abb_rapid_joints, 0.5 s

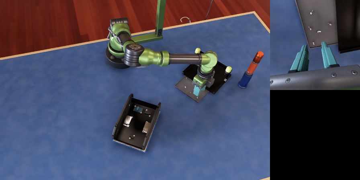R joints 6 68 80 94 -98 95 25, 352 298 62, 1 1 -100, -51 86 0, 34. Camera 962 -178 1086, -55 15 -82, 26 97 0
MoveAbsJ [6.3,68.3,80.2,94.0,-97.7,94.5,24.8], vmax, fine, tool0;
g_MoveTo 33.6;

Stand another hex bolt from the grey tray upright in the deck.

MoveAbsJ [7.0,70.2,78.9,95.2,-98.7,93.0,26.8], vmax, fine, tool0;
g_MoveTo 32.6;
